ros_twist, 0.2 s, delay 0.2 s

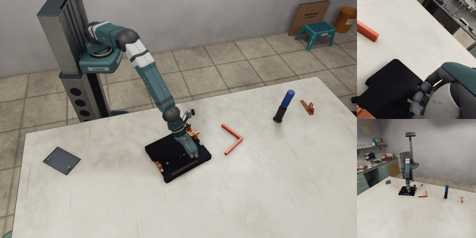R 543 -532 18, 7 5 -100, 56 -83 0, 0, tips 18 38 106, 19 52 107, 6 45 63. Base. Camera 485 -1180 1047, 0 65 -76, 100 1 0

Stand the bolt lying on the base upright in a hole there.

twist: {linear: {x: -0.001, y: 0.000, z: 0.044}, angular: {x: 0.00, y: 0.00, z: 0.00}}
gripper: {position: 0.000}
thumb: {thumb_x: 0.000, thumb_y: 0.000, thumb_z: 0.000}
index: {index_x: 0.000, index_y: 0.000, index_z: 0.000}
middle: {middle_x: 0.000, middle_y: 0.000, middle_z: 0.000}
cmd_vel: {linear: {x: 0.000, y: 0.000}, angular: {z: 0.00}}
